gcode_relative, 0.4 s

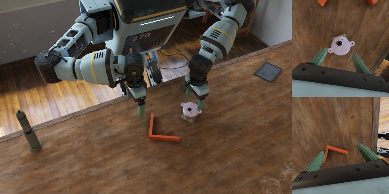R 448 -240 910, 0 0 -100, -100 0 0, 105. L 499 22 859, -1 2 -100, -100 0 1, 80. Base. Camera 1139 -537 1727, -62 31 -72, 44 90 1

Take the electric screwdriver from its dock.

T1 G91 G1 X-15.2 Y-68.6 Z35.4 A-1.4 B-1.5 C1.9 S85.0
T2 G91 G1 X-6.3 Y44.2 Z4.6 A-0.4 B-0.6 C16.2 S79.6
